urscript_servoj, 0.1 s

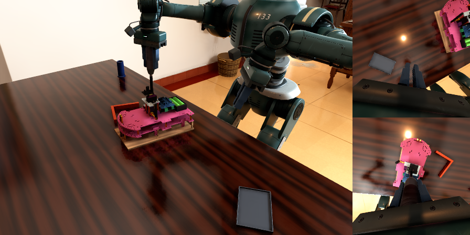R joints 99 29 -84 86 -84 101 38, 501 -125 283, 1 0 -100, 34 -94 0, 31. L joints 90 67 -77 117 -88 82 11, 444 247 259, 27 -22 -94, -64 -77 0, 9. Torso joints 372. Base. Camera 1024 696 634, -53 -68 -51, -79 62 0
servoj([1.7212, 0.5129, -1.4579, 1.5033, -1.4595, 1.7574, 0.6579]) # right
rq_move(182) # right
servoj([1.5795, 1.1727, -1.3521, 2.0480, -1.5294, 1.4237, 0.1898]) # left
rq_move(233) # left
set_torso([0.372])
set_base([0.000, 0.000, 0.0000])

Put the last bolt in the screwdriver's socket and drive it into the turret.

servoj([1.7122, 0.5138, -1.4618, 1.5018, -1.4601, 1.7509, 0.6552]) # right
rq_move(254) # right
servoj([1.5794, 1.1707, -1.3524, 2.0450, -1.5293, 1.4243, 0.1889]) # left
